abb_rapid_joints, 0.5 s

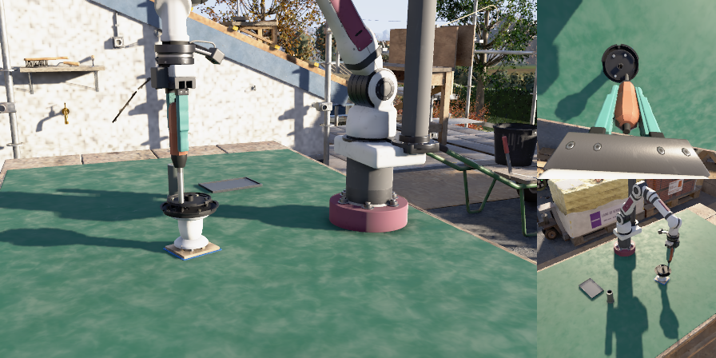R joints -7 26 90 -20 75 -26, 424 56 211, 1 2 -100, -19 98 2, 29. Camera 615 1044 391, -33 -91 -24, -94 34 -1
MoveAbsJ [-7.0,25.9,89.5,-20.1,75.1,-25.6], vmax, fine, tool0;
g_MoveTo 28.6;

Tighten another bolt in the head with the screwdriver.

MoveAbsJ [-7.0,26.1,90.2,-19.6,73.9,-25.3], vmax, fine, tool0;
g_MoveTo 0.0;
